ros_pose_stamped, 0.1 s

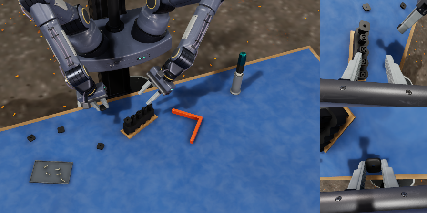R 430 -192 83, -1 34 -94, -20 -92 -33, 27. L 492 -27 143, 0 -67 -74, -89 -33 31, 42. Base. Camera 1579 -388 1469, -59 23 -77, 35 94 1
right_pose: {position: {x: 0.4301, y: -0.1921, z: 0.0829}, orientation: {x: -0.980, y: 0.100, z: 0.022, w: 0.169}}
right_gripper: {position: 0.0265}
left_pose: {position: {x: 0.4917, y: -0.0270, z: 0.1433}, orientation: {x: 0.794, y: -0.489, z: 0.188, w: 0.308}}
left_gripper: {position: 0.0417}
base: {forward: 0.0000, left: 0.0000, turn_left: 0.000}

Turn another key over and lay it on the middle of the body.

right_pose: {position: {x: 0.4355, y: -0.1728, z: 0.1020}, orientation: {x: -0.948, y: 0.124, z: 0.045, w: 0.290}}
right_gripper: {position: 0.0002}
left_pose: {position: {x: 0.4789, y: -0.0290, z: 0.1502}, orientation: {x: 0.753, y: -0.455, z: 0.242, w: 0.409}}
